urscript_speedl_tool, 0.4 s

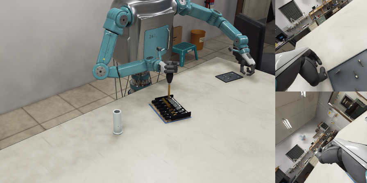R 224 612 1369, 94 -11 -31, -32 -7 -94, 0, tips 36 63 103, 19 34 73, 5 33 72. L 677 803 1678, -11 98 -15, -56 6 82, 3, tips 18 -34 107, 18 -60 108, 6 -43 74. Base. Camera 823, 0 48 88, 100 0 0

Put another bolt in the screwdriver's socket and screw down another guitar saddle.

speedl(in_tool([0.000, 0.000, 0.000, 0.00, 0.00, 0.00]), a=5) # right
rq_move(255) # right
set_thumb([0.000, 0.000, 0.000]) # right
set_index([0.000, 0.000, 0.000]) # right
set_middle([0.000, 0.000, 0.000]) # right
speedl(in_tool([0.057, 0.061, 0.025, 0.12, -0.02, -0.10]), a=5) # left
rq_move(250) # left
set_thumb([0.000, 0.000, 0.000]) # left
set_index([0.000, 0.000, 0.000]) # left
set_middle([0.000, 0.000, 0.000]) # left
set_base([0.000, 0.000, 0.000])
